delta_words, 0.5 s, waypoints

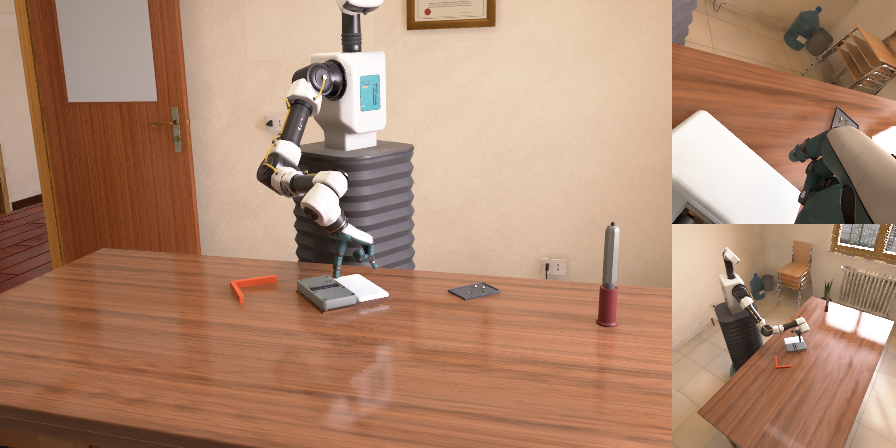R 30 573 1747, 1 100 0, 86 -1 51, 71, tips 15 -12 123, 15 106 124, 6 43 75, -10 40 66, -21 39 60. Base. Camera 653, -1 25 97, 100 4 0

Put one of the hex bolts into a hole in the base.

R right 2 down 1 near 1 tipaway 0 open 1t500500500i501500500m500500500r500500500l501500500 B543543635
